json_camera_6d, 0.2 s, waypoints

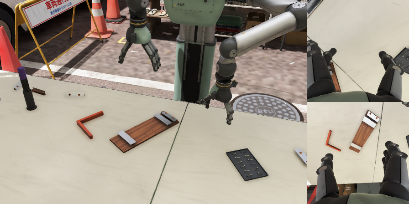R -56 -154 1110, -1 83 56, 95 17 -24, 126, tips 0 -75 145, 23 74 147, 0 74 147, -23 74 147. L 279 47 1241, 0 78 63, 58 51 -63, 110, tips 0 65 145, 23 -98 133, 0 -63 147, -23 -98 133. Base. Camera 808, 1 -83 -56
{"right": {"position": [-0.056, -0.154, 1.110], "rotation": [0.297, -0.531, 0.794, 0.955, 0.170, -0.243], "gripper": 0.126, "thumb": [0.000, -0.075, 0.145], "index": [0.023, 0.074, 0.147], "middle": [0.000, 0.074, 0.147], "ring": [-0.023, 0.074, 0.147]}, "left": {"position": [0.279, 0.047, 1.241], "rotation": [0.811, -0.368, 0.454, 0.585, 0.507, -0.633], "gripper": 0.110, "thumb": [0.000, 0.065, 0.145], "index": [0.023, -0.098, 0.133], "middle": [0.000, -0.063, 0.147], "ring": [-0.023, -0.098, 0.133]}, "base": [0.000, 0.000, 0.000]}

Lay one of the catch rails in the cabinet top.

{"right": {"position": [-0.055, -0.154, 1.110], "rotation": [0.297, -0.531, 0.794, 0.955, 0.172, -0.242], "gripper": 0.126, "thumb": [0.000, -0.075, 0.145], "index": [0.023, 0.074, 0.147], "middle": [0.000, 0.074, 0.147], "ring": [-0.023, 0.074, 0.147]}, "left": {"position": [0.323, 0.053, 1.225], "rotation": [0.851, -0.323, 0.413, 0.525, 0.526, -0.670], "gripper": 0.110, "thumb": [0.000, 0.065, 0.145], "index": [0.023, -0.102, 0.129], "middle": [0.000, -0.063, 0.147], "ring": [-0.023, -0.102, 0.129]}, "base": [0.000, 0.000, 0.000]}
